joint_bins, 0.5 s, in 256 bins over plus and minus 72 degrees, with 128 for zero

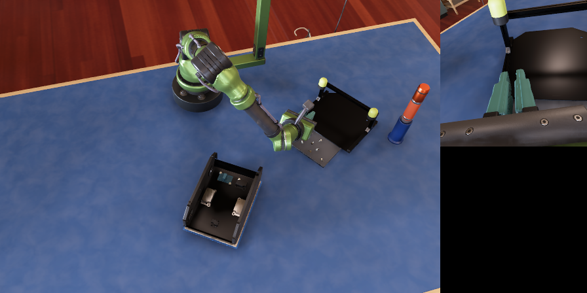R joints 6 53 37 113 23 62 22, 215 303 45, -60 67 -44, 74 67 0, 11. Camera 962 -178 1086, -55 15 -82, 26 97 0

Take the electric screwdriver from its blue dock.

128 126 129 128 128 130 129 93
